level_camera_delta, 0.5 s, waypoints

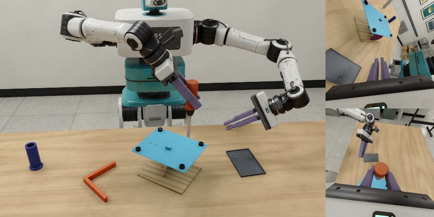R 100 431 801, 63 77 0, 0 0 -100, 37. L 247 612 945, -83 54 15, -43 -78 44, 8. Base. Camera 1503, 0 50 87, 100 0 0

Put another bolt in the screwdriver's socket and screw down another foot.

R477532427500520499491 L517536485561460439501 B500500500
